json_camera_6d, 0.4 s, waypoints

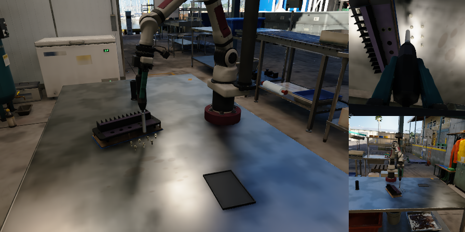R -126 -84 907, -16 93 32, 40 36 -84, 33. Camera 480, -2 -92 -40
{"arm": {"position": [-0.126, -0.084, 0.907], "rotation": [0.903, 0.005, 0.429, 0.399, 0.357, -0.844], "gripper": 0.033}}

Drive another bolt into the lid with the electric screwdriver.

{"arm": {"position": [-0.114, -0.077, 0.903], "rotation": [0.793, -0.069, 0.606, 0.595, 0.309, -0.742], "gripper": 0.000}}
